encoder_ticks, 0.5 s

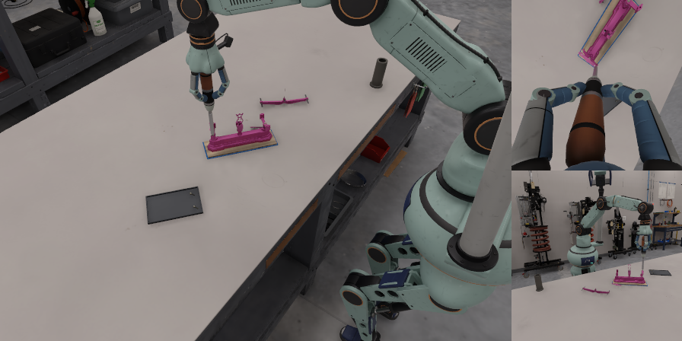R joints -17 42 56 -4 72 -131, 603 184 232, 2 -2 -100, -86 51 -3, 22, tips 0 -26 145, 14 6 143, -14 7 143. Torso joints 253. Base. Camera -13 787 836, 42 -55 -73, -80 -60 -1
1849,2523,2689,2000,2870,559,22,0,-26,145,14,6,143,-14,7,143,253,0,0,2048

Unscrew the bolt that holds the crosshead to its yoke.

1848,2513,2671,2000,2897,709,7,1,4,128,-9,-13,124,7,-11,125,253,0,0,2048
